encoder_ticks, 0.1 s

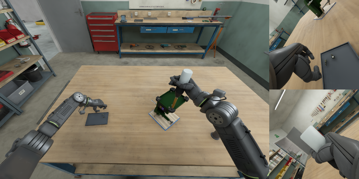R joints 2 39 0 134 51 -32 89, 486 -157 390, 34 94 3, 94 -34 3, 0, tips 15 42 99, 17 45 104, 4 35 100, -10 40 102, -25 57 92. L joints 40 33 -38 56 87 -61 -71, 584 241 30, 4 -8 -100, -44 89 -9, 12, tips 14 -22 90, 15 -57 92, 5 -37 62, -8 -33 55, -18 -33 50. Torso joints 756. Base. Camera 136 0 671, 72 0 -69, 0 -100 0
2076,2492,2047,3574,2627,1685,3058,0,15,42,99,17,45,104,4,35,100,-10,40,102,-25,57,92,2501,2425,1610,2683,3042,1354,1245,12,14,-22,90,15,-57,92,5,-37,62,-8,-33,55,-18,-33,50,756,0,0,2048

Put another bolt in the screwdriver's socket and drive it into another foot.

2078,2503,2044,3571,2638,1684,3056,0,22,68,80,16,17,87,4,35,99,-10,39,103,-24,56,92,2472,2438,1608,2729,3022,1388,1296,12,14,-22,90,15,-57,92,5,-37,63,-8,-33,55,-18,-33,50,756,0,0,2048
